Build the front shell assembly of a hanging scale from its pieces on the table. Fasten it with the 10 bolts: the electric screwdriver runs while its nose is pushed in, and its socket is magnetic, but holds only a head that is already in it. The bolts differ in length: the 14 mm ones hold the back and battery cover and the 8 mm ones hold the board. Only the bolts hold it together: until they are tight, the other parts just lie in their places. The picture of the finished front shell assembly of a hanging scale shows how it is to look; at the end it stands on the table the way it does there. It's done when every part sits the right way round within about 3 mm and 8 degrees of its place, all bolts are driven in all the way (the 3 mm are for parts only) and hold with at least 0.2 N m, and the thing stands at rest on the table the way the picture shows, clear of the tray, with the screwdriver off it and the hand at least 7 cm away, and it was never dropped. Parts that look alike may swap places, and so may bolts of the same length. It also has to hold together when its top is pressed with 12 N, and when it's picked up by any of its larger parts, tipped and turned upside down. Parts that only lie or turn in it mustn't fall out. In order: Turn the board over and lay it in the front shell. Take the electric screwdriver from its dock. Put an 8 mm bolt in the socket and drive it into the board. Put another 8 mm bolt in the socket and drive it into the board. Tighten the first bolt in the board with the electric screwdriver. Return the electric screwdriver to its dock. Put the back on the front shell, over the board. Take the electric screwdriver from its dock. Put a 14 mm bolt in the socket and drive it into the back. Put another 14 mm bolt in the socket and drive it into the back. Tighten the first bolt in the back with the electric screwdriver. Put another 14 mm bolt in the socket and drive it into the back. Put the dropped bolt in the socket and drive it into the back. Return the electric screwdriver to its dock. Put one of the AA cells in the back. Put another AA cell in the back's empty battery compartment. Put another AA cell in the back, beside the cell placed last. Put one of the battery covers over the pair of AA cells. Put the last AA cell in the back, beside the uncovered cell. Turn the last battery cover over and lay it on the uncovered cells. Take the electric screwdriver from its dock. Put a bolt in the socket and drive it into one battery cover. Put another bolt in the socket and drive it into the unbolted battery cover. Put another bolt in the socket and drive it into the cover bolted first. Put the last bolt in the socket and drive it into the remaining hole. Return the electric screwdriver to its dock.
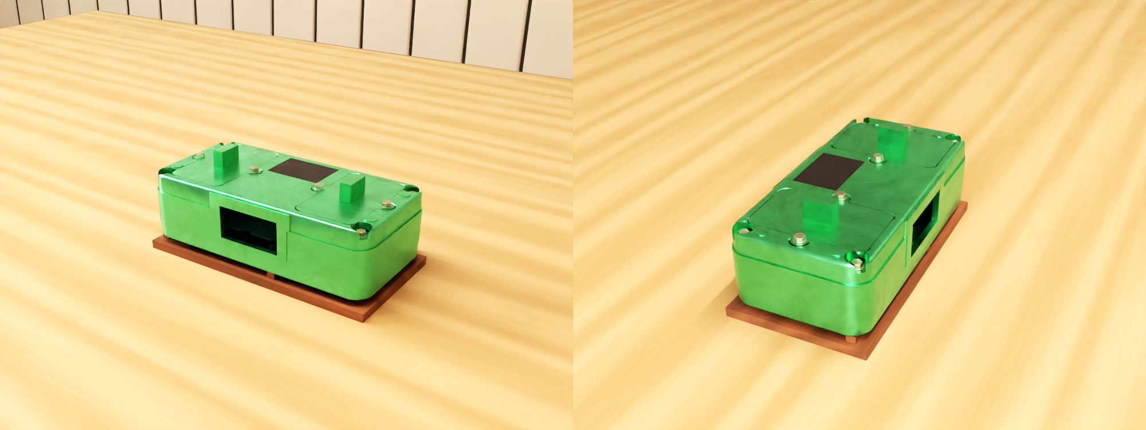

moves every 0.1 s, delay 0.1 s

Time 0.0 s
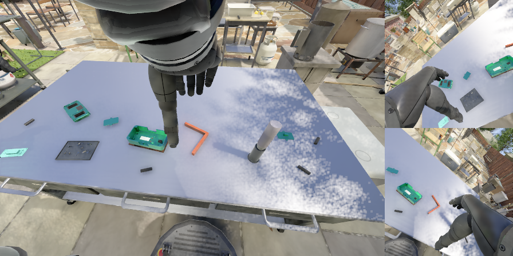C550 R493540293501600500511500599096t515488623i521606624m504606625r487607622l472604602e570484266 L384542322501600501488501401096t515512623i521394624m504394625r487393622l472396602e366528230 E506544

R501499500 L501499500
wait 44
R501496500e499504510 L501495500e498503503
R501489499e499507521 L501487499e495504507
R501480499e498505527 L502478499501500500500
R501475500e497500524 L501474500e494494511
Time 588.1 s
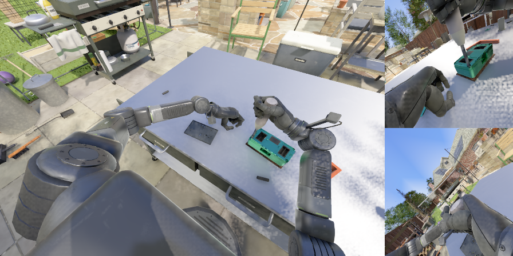C552 R545585337401495510511483598000t536563603i520535573m506533573r491528570l479527569e569619238 L547638353538590481409534476001t518465606i518441608m506457574r490460566l479461559e434595331 E536550

hold
R499498497
R501499497
R501498498
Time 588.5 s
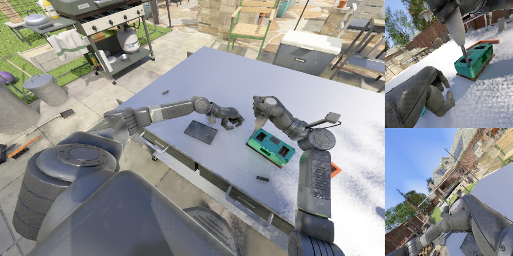C552 R545585336401495510511483598000t536563603i520535573m505533573r491528570l479527569e569619238 L547638353538590481409534476001t518465606i518441608m506457574r490460566l479461559e434595330 E536550

Rr498512481
hold
R501499499
hold
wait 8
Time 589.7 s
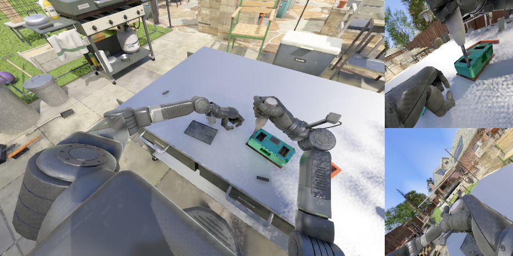C552 R545585336401495510511483598000t536563603i520535573m505533573r491528570l479527569e569619238 L547638353538590481409534476001t518465606i518441608m506457574r490460566l479461559e434595331 E536550

Rm500508480
hold
hold
hold
hold
hold
hold
hold
hold
Rr499512480
Rm500509481
hold
hold
hold
hold
hold
hold
hold
hold
hold
hold
hold
Rm499509481
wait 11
Rr498512481
hold
hold
hold
hold
hold
hold
hold
hold
Rm500509481
hold
hold
hold
hold
hold
hold
hold
hold
hold
R500498499
R500497499
Rr499512480e505498499
R500497499e508498498
R499497499e509498498
Re508498498
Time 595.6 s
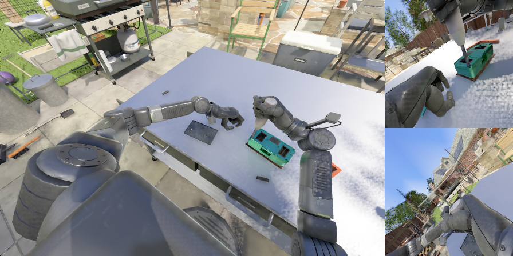C552 R545585336401495510511483598000t536563603i520535573m506533573r491528570l479527569e570619237 L547638353538590481409534476001t518465606i518441608m506457574r490460566l479461559e434595330 E536550

hold
hold
hold
hold
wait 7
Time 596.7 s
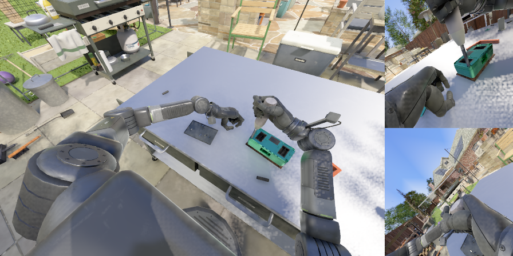C552 R545584337401495511511483598000t536563603i520535573m506533573r491528570l479527569e572619237 L547638353538590481409534476001t518465606i518441608m506457574r490460566l479461559e434595330 E536550

hold
hold
hold
hold
hold
hold
hold
hold
hold
hold
hold
Rr498512481
hold
Rl498513477
hold
hold
hold
hold
hold
Rm499509481
hold
hold
hold
Rl499513477
hold
hold
hold
hold
hold
hold
Rr499512480
hold
Rm500509481
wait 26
Rr498512481
hold
hold
hold
hold
hold
hold
Rr499512481l499514477
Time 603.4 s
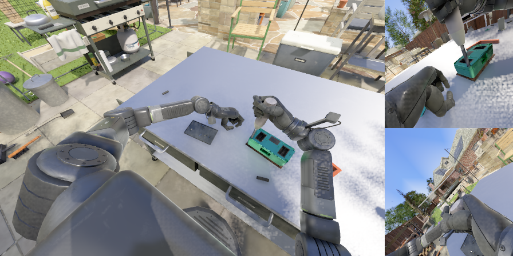C552 R545584337401495511511483598000t536563603i520535573m505533573r491528570l479527569e572619237 L547638353538590481409534476001t518465606i518441608m506457574r490460566l479461559e434595330 E536550

hold
hold
hold
hold
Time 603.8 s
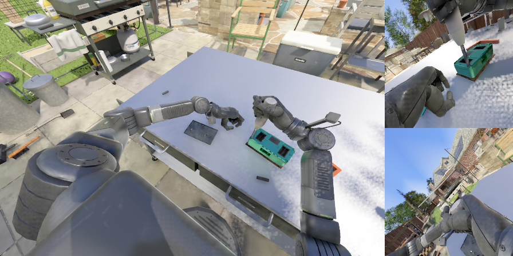C552 R545584337401495511511483598000t536563603i520535573m505533573r491528570l479527569e572619237 L547638353538590481409534476001t518465606i518441608m506457574r490460566l479461559e434595330 E536550

hold
Re504499499
Rl499513477
R501498498e509497498
hold
R501499498e509497498
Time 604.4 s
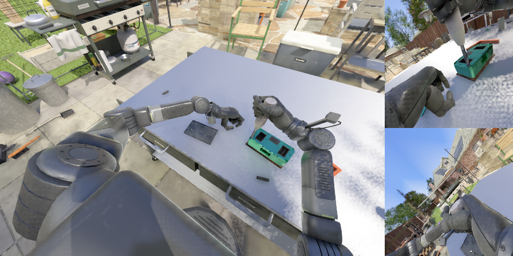C552 R545584337401494510511483598000t536563603i520535573m505533573r491528570l479527569e574618236 L547638353538590481409534476001t518465606i518441608m506457574r490460566l479461559e434595330 E536550

Re509498498
R500500499e510497498
R500500499e508497498
hold
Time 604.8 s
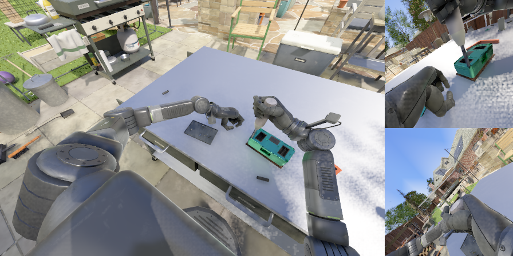C553 R545585336401494510511482598000t536563603i520535573m505533573r491528570l479527569e577617235 L547638353538590481409534476001t518465606i518441608m506457574r490460566l479461559e434595330 E536550

R500498499l498513477
hold
hold
hold
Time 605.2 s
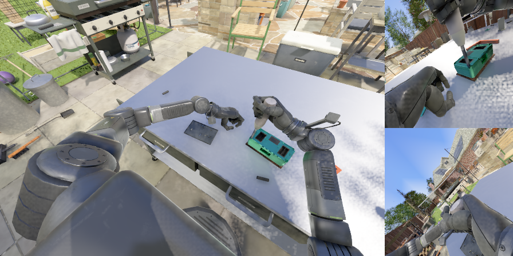C552 R545585337401495511511483598000t536563603i520535573m506533573r491528570l479527569e578617235 L547638353538590481409534476001t518465606i518441608m506457574r490460566l479461559e434595331 E536550

hold
hold
R500498498
hold
hold
hold
hold
hold
hold
hold
hold
Rr498512480
Rl499513477
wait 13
R501498499
R501499499
R501500499
hold
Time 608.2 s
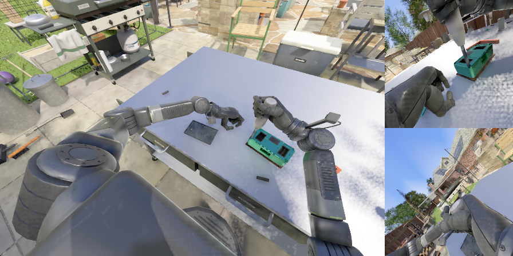C552 R545585337401494510511483598000t536563603i520535573m506533573r491528570l479527569e578617235 L547638353538590481409534476001t518465606i518441608m506457574r490460566l479461559e434595331 E536550

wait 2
R500500498r499512481
hold
R501499498
R502499498
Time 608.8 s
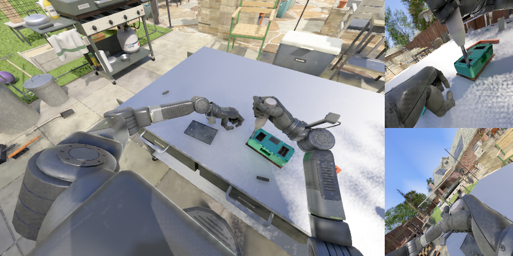C552 R545585337401495510511483598000t536563603i520535573m506533573r491528570l479527569e578617235 L547638353538590481409534476001t518465606i518441608m506457574r490460566l479461559e434595331 E536550

R502498498
R502498499
hold
hold
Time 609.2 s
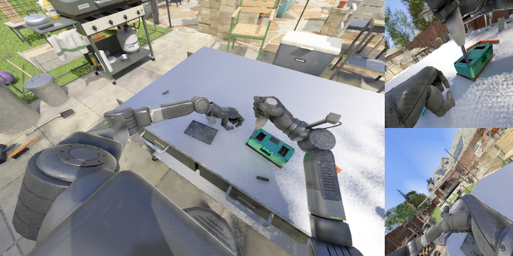C552 R546585337401494510511483598000t536563603i520535573m506533573r491528570l479527569e578617235 L547638353538590481409534476001t518465606i518441608m506457574r490460566l479461559e434595331 E536550

R500498499
hold
hold
R500498498
hold
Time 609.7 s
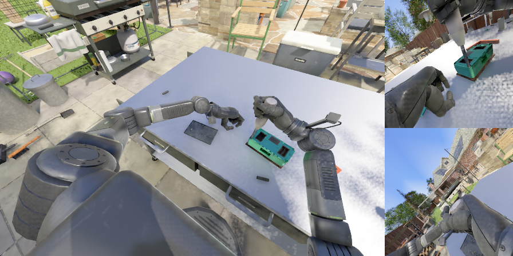C552 R545585337401494511511483598000t536563603i520535573m506533573r491528570l479527569e578617235 L547638353538590481409534476001t518465606i518441608m506457574r490460566l479461559e434595331 E536550

hold
hold
Re483505505
hold
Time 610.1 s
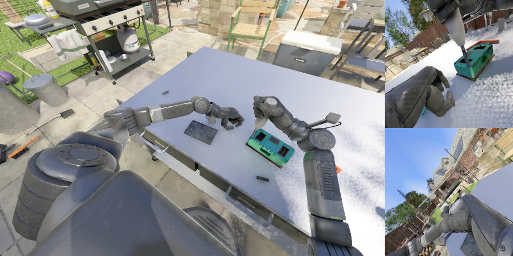C552 R545585337401494510511483598000t536563603i520535573m506533573r491528570l479527569e578617235 L547638353538590481409534476001t518465606i518441608m506457574r490460566l479461559e434595330 E536550

hold
hold
Rm499509481
hold
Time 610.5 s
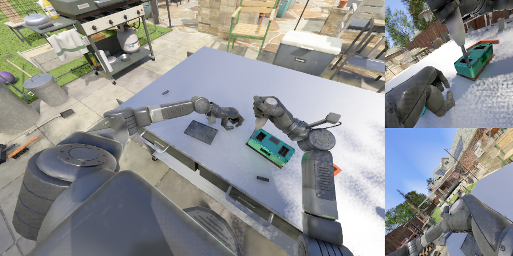C553 R545585336401494511511483598000t536563603i520535573m506533573r491528570l479527569e574618236 L547638353538590481409534476001t518465606i518441608m506457574r490460566l479461559e434595330 E536550

hold
hold
hold
hold
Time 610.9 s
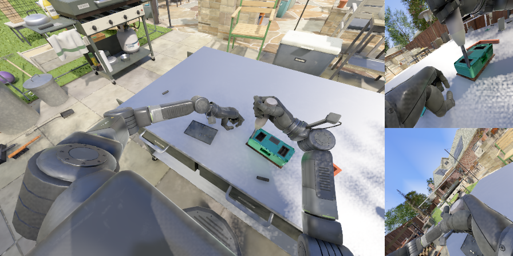C552 R545585336401494511511483598000t536563603i520535573m505533573r491528570l479527569e573618236 L547637353538590481409534476001t518465606i518441608m506457574r490460566l479461559e434595330 E536550

Rr498512480
hold
hold
hold
hold
hold
hold
hold
Rm500509481
hold
hold
hold
hold
hold
hold
hold
hold
hold
hold
hold
hold
Rr499512481
hold
hold
hold
hold
hold
hold
hold
Rl498513478
hold
hold
hold
hold
hold
Rl499513477
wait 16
Rr498512480
hold
hold
hold
hold
hold
hold
R500500499
R500503499
R500505499
R501506499500500500500
R501504499
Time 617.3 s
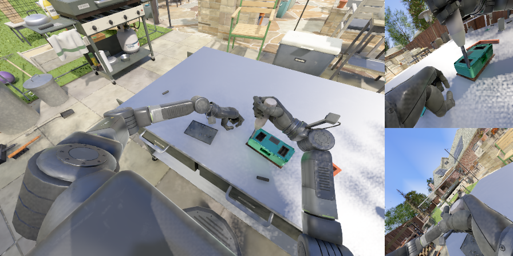C552 R545585337401494511511482598000t536563603i520535573m506533573r491528570l479527569e574619236 L547637353538590482409534476001t518465606i518441608m506457574r490460566l479461559e434595331 E536550

hold
R501503499
R501504499500500501500
hold
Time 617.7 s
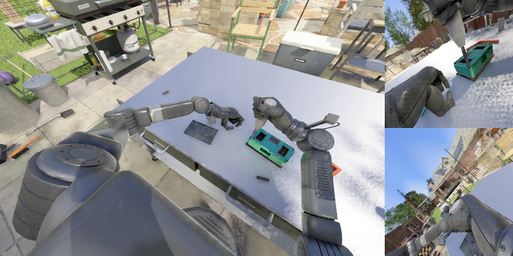C552 R545586337401494511511483598000t536563603i520535573m506533573r491528570l479527569e573619236 L547638354538590481409534476001t518465606i518441608m506457574r490460566l479461559e434595331 E536550

hold
hold
hold
hold
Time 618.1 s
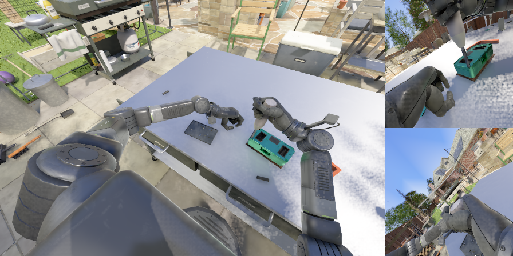C552 R545586337401494511512483598000t536563603i520535573m506533573r491528570l479527569e573619236 L547638354538590481409534476001t518465606i518441608m506457574r490460566l479461559e434595331 E536550

hold
Rr499512481
hold
R501504499
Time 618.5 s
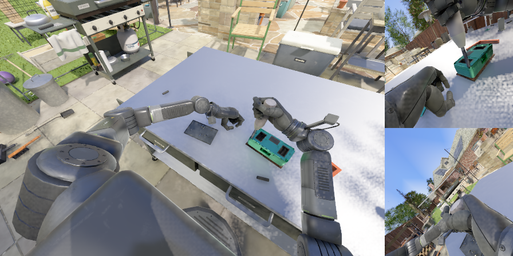C552 R545586337401494511512483598000t536563603i520535573m506533573r491528570l479527569e573619236 L547637354538590481409534476001t518465606i518441608m506457574r490460566l479461559e434595331 E536550

hold
hold
hold
hold
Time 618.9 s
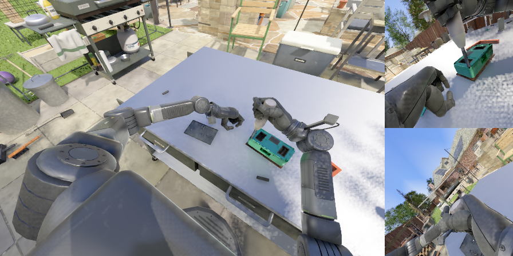C552 R545586337401494511512483598000t537563603i520535573m506533573r492528570l479527569e573619236 L547637354538590481409534476001t518465606i518441608m506457574r490460566l479461559e434595331 E536550

hold
hold
Re486504503
hold
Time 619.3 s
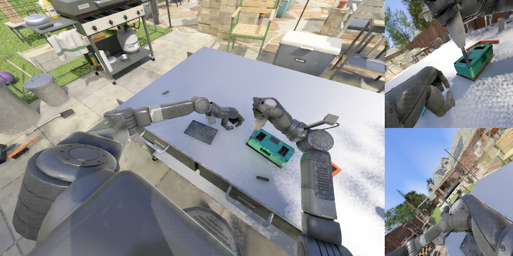C552 R545586337401494511512483598000t537563603i520535573m506533573r492528570l479527569e573619236 L547637354538590481409534476001t518465606i518441608m506457574r490460566l479461559e434595331 E536550

hold
R500500498501500500500e502500498
R500498498501500499500e507498498
R495499499500500496500m499509481e512497497
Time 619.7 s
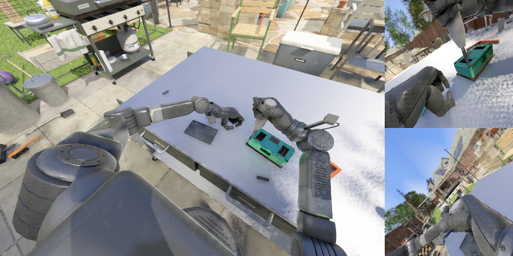C552 R545586337401495511512483598000t537563603i520535573m506533573r492528570l479527569e571619237 L547637353538590481409534476001t518465606i518441608m506457574r490460566l479461559e434595331 E536550

R489502499500500492500e516495496
R483505499500500488500e519493496
R479507499501500485500e521491497
R478510499501500484500e522490499
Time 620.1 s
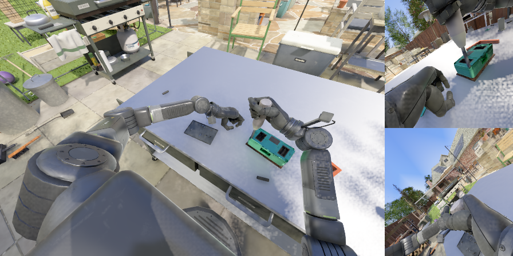C552 R541587337401504511510482598000t536563603i520535573m505533573r492528570l479527569e576618236 L547638353538590481409534476001t518465606i518441608m506457574r490460566l479461559e434595331 E536550

R479511500500499484500
R484509500500499487500r498512480
R489506500501500491500
R495503499501500494500
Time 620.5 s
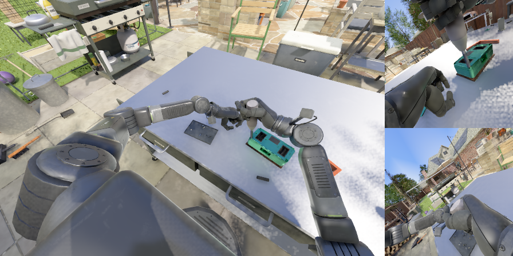C552 R532592337403523510506481598000t536563603i520535573m505533573r491528570l479527569e583614236 L547637353538590481409534476001t518465606i518441608m506457574r490460566l479461559e434595331 E536550

R499500499
hold
hold
hold
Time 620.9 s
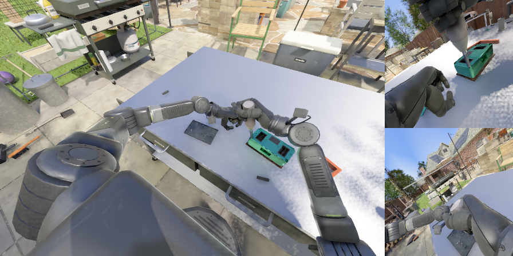C552 R530593337404528510505481598000t536563603i520535573m505533573r491528570l479527569e583614236 L547637353538590481409534476001t518465606i518441608m506457574r490460566l479461559e434595331 E536550

hold
hold
Rm500509481
R501498499e502499500
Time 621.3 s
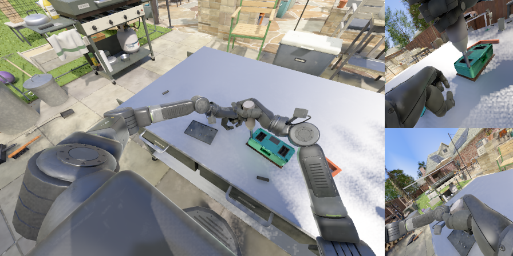C552 R530593337404528510505481598000t536563603i520535573m505533573r491528570l479527569e583614236 L547637353538590481409534476001t518465606i518441608m506457574r490460566l479461559e434595331 E536550

hold
R501497498
hold
R501496498
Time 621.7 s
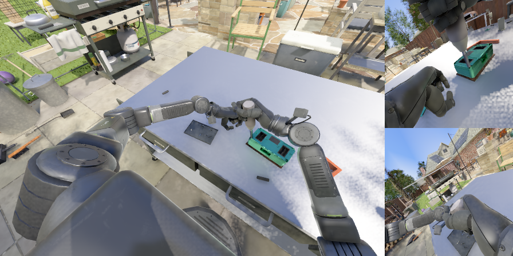C553 R530593337404528511505481598000t536563603i520535573m506533573r491528570l479527569e583613236 L547637353538590481409534476001t518465606i518441608m506457574r490460566l479461559e434595331 E536550

hold
hold
R500496498
hold
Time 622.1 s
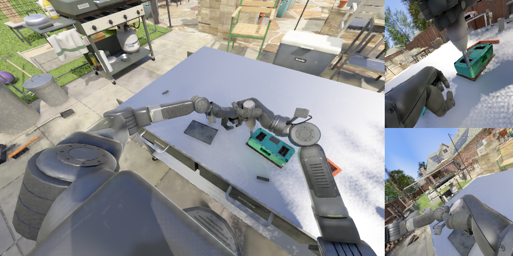C553 R530592337404527510505481598000t536563603i520535573m506533573r491528570l479527569e583613236 L547637353538590481409534476001t518465606i518441608m506457574r490460566l479461559e434594330 E536550

R500496498
hold
R500496499r499512481
hold
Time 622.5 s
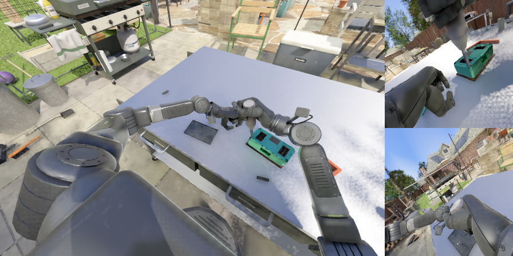C553 R530591337404527510505480598000t536563603i520535573m506533573r491528570l479527569e584613236 L547637353538590481409534476001t518465606i518441608m506457574r490460566l479461559e434594330 E536550

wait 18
Rr498512481
hold
hold
hold
hold
hold
hold
hold
hold
hold
hold
hold
hold
hold
Rm499509481
hold
hold
hold
hold
hold
Rm500509481
Rr499512480
hold
hold
hold
hold
hold
hold
hold
hold
hold
Rl498513477
hold
hold
hold
hold
hold
Rl499513477
Ri502509478
hold
Lt500502500i500499500
R499494498 L498499498500498501500
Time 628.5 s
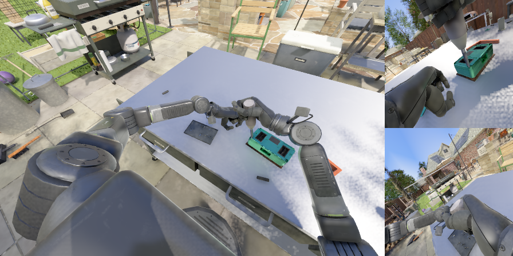C553 R530591337404527510505480598000t537563603i520535573m505533573r491528570l479527569e584613236 L547637353538590481409534476001t518465606i518441608m506457574r490460566l479461559e434594330 E536550

R498489498r498512481 L496499498500496502500
R501481499500500500500e513489503 L491499497500492503500
R506474500499501501500e520483504 L486499497499488505500
R518467502499502504500 L480500495499482507500
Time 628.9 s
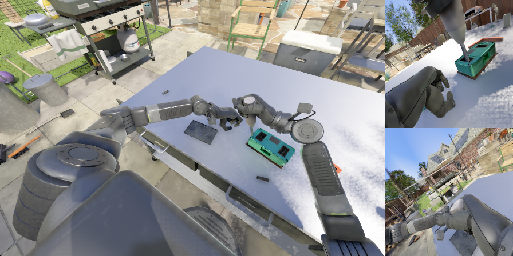C553 R530587337404526510505481598000t537563603i520535573m505533573r491528570l479527569e585612237 L544638353537592484410531469003t518466606i518440608m506456574r490460566l479461559e432593330 E536550

R527463503498503506500e516484505 L477501494498478508500
R534462504498503507500 L474501494498475509500
R536462504498503507500i501509478 L474501496498473510500
R537462504498503508500 L473501497499472510500
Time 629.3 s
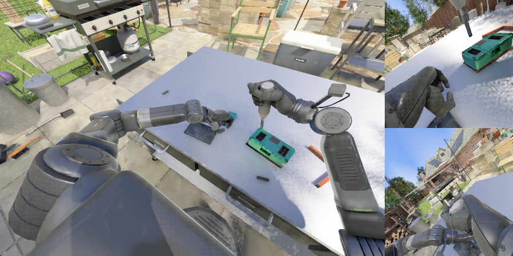C553 R539574339403519513510484598000t537563603i520535573m505533573r491528570l479527569e592605239 L536638352531595491419521446003t518466606i518440608m506456574r490460566l479461559e424594327 E536550

R536461504497503508500 L472501497499473511500
R535461504497503508500 L471500497499473511500
R535460503498503507500 L472500496498473510500
R536461503498503507500r499512481 L473501495498473510500
